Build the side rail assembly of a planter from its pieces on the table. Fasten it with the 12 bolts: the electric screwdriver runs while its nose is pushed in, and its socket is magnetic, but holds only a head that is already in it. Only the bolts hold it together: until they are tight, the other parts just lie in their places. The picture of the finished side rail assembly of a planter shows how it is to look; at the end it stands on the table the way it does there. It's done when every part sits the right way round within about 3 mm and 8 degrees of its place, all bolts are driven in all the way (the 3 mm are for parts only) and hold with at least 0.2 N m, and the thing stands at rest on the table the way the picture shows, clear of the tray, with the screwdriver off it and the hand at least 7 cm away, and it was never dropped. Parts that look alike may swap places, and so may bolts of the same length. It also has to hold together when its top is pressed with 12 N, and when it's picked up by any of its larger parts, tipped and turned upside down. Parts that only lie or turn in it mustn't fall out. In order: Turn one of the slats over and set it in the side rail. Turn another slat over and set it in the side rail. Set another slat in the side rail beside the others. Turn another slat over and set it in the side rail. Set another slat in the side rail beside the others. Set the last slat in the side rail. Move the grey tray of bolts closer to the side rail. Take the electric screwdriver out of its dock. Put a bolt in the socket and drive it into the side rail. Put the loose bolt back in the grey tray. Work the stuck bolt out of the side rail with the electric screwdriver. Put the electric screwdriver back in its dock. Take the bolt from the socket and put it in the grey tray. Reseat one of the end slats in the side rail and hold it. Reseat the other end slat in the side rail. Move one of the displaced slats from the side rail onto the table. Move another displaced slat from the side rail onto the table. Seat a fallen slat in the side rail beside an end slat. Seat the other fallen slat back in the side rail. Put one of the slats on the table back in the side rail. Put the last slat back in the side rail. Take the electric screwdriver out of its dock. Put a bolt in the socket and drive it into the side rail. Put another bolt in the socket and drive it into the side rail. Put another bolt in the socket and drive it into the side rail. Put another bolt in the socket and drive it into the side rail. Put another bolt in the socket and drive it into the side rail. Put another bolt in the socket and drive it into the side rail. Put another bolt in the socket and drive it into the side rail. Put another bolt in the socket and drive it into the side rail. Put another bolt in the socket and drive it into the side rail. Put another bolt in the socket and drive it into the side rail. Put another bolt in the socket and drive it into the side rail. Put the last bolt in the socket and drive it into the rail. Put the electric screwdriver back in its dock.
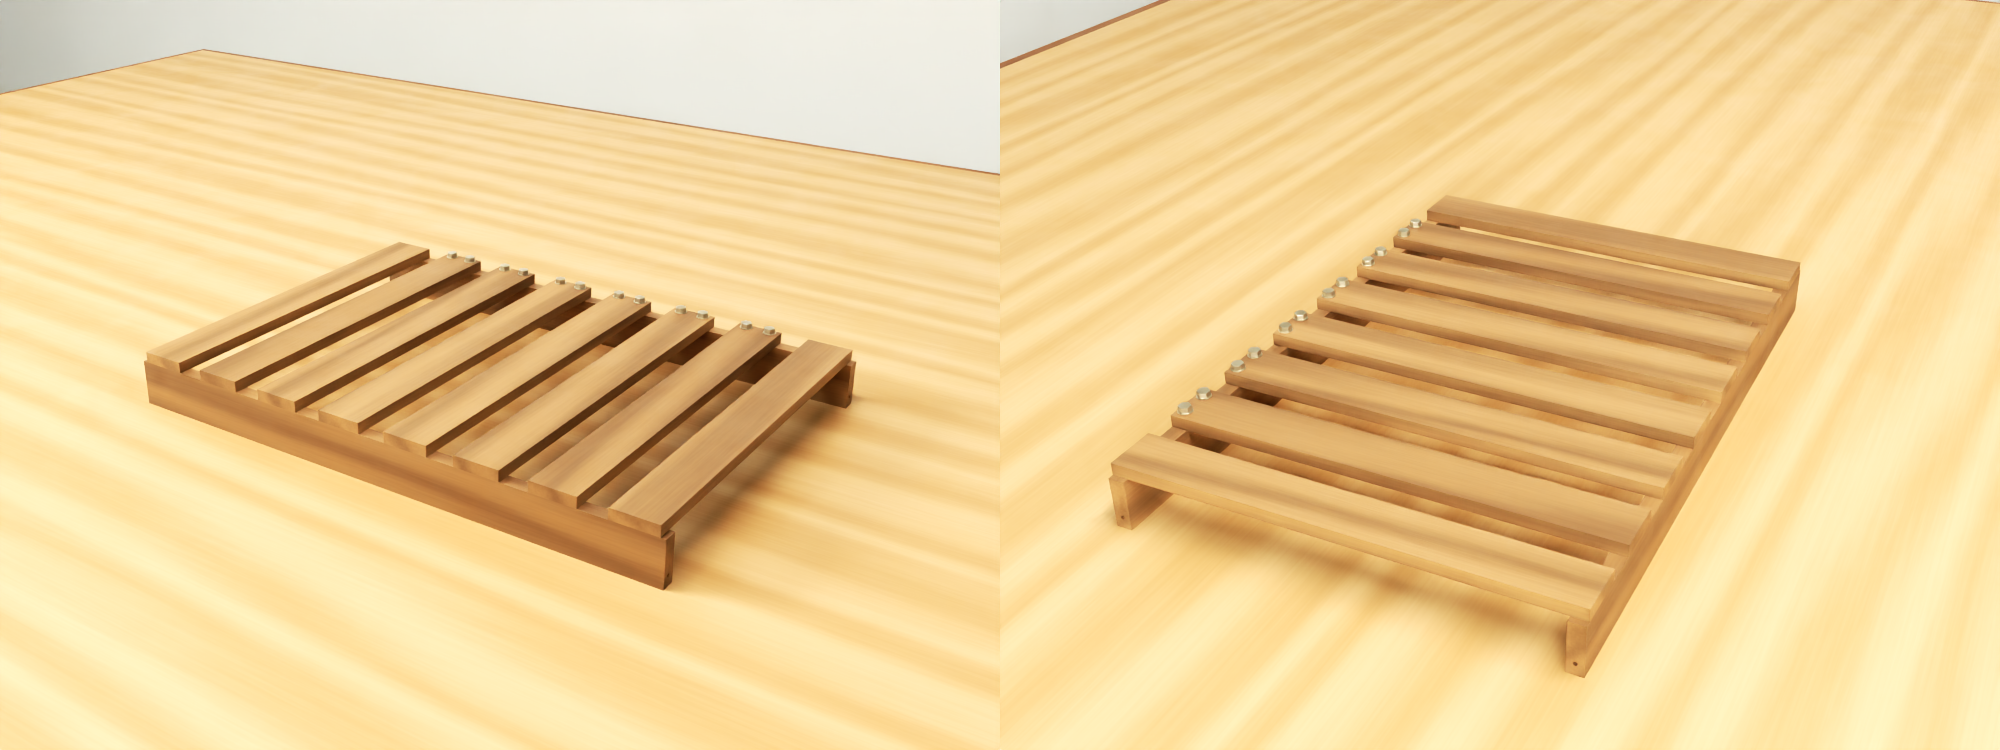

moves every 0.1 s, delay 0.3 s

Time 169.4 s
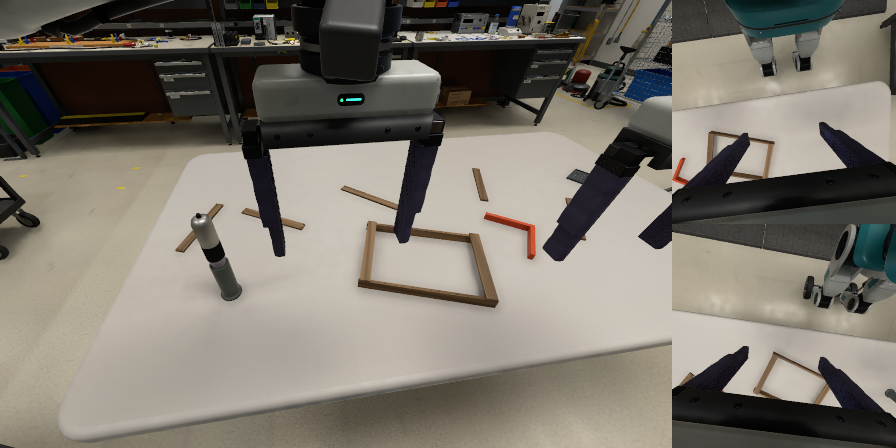C542 R586565310501600499401501487128e633512251 L504559305499600500401499486128e434507284 E492541

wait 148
E499500
E484505
E457513
E431521
E420524
E433520
hold
hold
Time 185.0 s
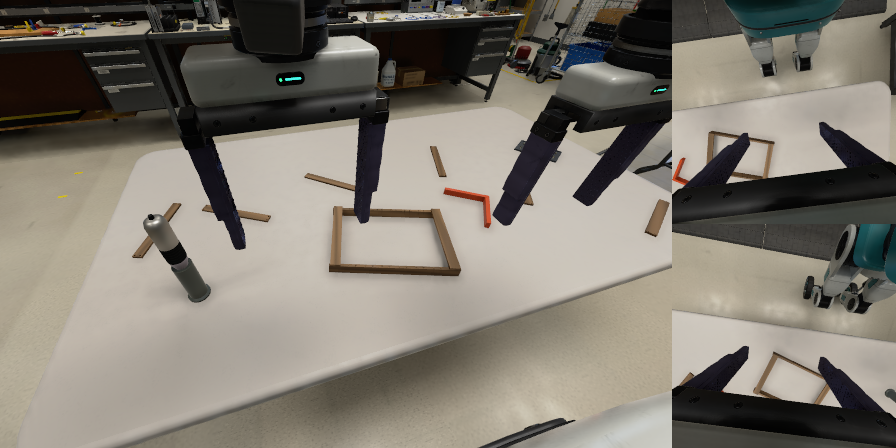C544 R571563323501600499404501473128e625510272 L490557306499600500404499471128e424505275 E481545

hold
hold
hold
hold
hold
hold
